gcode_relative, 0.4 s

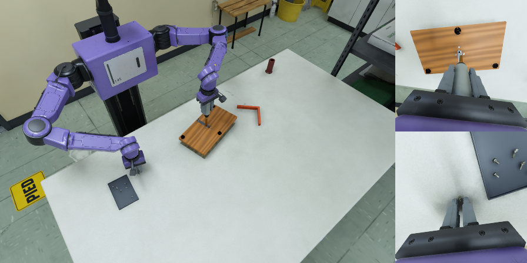R 460 -201 12, 0 0 -100, -31 -95 0, 13. L 481 214 182, 1 0 -100, -3 -100 0, 32. Base. Camera 1097 -345 1088, -47 38 -79, 63 78 0

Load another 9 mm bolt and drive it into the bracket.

T2 G91 G1 X-0.8 Y-0.8 Z-1.1 A0.0 B0.0 C0.0 S0.0
